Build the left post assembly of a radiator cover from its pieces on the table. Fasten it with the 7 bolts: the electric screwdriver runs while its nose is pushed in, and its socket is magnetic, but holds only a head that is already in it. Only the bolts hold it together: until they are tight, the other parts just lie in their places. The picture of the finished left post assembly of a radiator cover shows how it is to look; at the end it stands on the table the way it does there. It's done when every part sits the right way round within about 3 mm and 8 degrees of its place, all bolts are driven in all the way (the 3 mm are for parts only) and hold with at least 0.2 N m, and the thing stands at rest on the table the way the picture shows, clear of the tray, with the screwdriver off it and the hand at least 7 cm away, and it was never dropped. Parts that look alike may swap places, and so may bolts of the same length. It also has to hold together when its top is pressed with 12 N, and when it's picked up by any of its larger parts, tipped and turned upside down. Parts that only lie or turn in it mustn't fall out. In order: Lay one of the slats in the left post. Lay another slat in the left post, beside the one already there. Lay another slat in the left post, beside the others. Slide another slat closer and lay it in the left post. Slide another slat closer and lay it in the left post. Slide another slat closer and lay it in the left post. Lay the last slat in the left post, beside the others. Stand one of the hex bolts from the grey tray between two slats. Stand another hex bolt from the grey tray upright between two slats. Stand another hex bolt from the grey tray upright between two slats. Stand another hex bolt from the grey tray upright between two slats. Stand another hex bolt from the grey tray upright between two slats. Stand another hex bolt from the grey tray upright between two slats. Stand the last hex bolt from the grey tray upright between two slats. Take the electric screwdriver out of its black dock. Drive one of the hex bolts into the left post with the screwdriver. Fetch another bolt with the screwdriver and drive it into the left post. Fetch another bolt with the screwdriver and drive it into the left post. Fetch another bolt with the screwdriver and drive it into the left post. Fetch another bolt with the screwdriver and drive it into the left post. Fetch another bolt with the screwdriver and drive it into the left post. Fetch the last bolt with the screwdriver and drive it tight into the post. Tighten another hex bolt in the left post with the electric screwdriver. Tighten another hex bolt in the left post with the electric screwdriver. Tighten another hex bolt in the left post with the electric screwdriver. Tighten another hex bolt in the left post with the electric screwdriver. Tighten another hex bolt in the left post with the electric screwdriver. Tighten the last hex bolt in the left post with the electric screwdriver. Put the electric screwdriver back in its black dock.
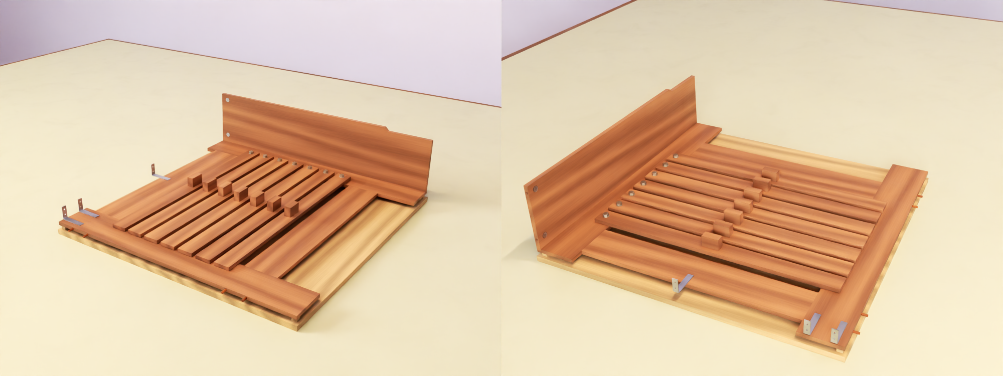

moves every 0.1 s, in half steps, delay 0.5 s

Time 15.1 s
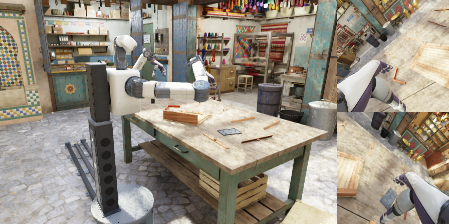C516 R566573653500600500585500553096t515488623i521606624m504606625r487607622l472604602e544559564 L480562755500600500415500447096t515512623i521394624m504394625r487393622l472396602e409578752

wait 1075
R498500502502500502500
R494502506504500504500
R489506512508500508500
R483510519513498515500
R477510525519498521500e498510496
R469510531523500527500 Le500500500
R460508536526502533500e498512496
R454508542530502539500
R452496544534504546500e498516492
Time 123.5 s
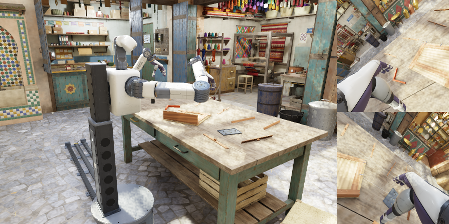C516 R564574655495600504585502553096t515488623i521606624m504606625r487607622l472604602e544560564 L480562755500600500415500447096t515512623i521394624m504394625r487393622l472396602e409578752

R446492543537506554500
R446478543539508562500e496526492
R446464543541510570500e494526490
R450452538542514580500e493528488
R460440532542516586500e493536488
